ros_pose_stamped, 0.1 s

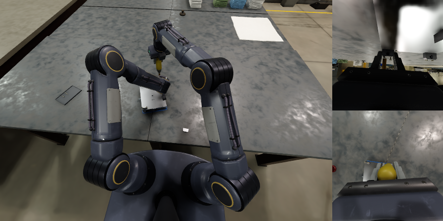R 657 122 218, 35 19 -92, 49 -87 0, 34. L 644 123 57, 73 22 -64, -29 96 0, 32. Base. Camera 42 8 691, 51 5 -86, 11 -99 0
right_pose: {position: {x: 0.6574, y: 0.1217, z: 0.2185}, orientation: {x: -0.947, y: -0.246, z: -0.198, w: 0.051}}
right_gripper: {position: 0.0342}
left_pose: {position: {x: 0.6441, y: 0.1234, z: 0.0567}, orientation: {x: -0.132, y: 0.896, z: 0.063, w: 0.419}}
left_gripper: {position: 0.0315}
base: {forward: 0.0000, left: 0.0000, turn_left: 0.000}

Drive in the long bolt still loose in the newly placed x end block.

right_pose: {position: {x: 0.6516, y: 0.1358, z: 0.2335}, orientation: {x: -0.947, y: -0.246, z: -0.200, w: 0.053}}
right_gripper: {position: 0.0004}
left_pose: {position: {x: 0.6441, y: 0.1240, z: 0.0559}, orientation: {x: -0.132, y: 0.896, z: 0.064, w: 0.419}}
left_gripper: {position: 0.0202}
